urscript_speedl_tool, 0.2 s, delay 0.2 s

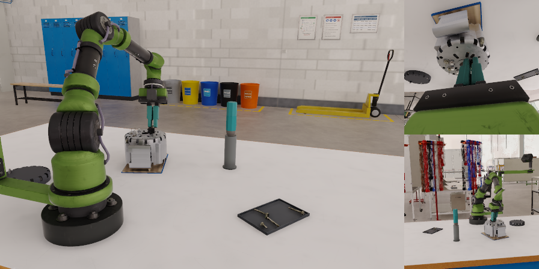R -169 248 1050, 0 94 -34, 100 0 0, 8. Camera 383, 0 26 97, 100 -1 0

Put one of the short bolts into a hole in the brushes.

speedl(in_tool([0.005, 0.001, 0.013, 0.00, 0.00, 0.00]), a=5)
rq_move(255)
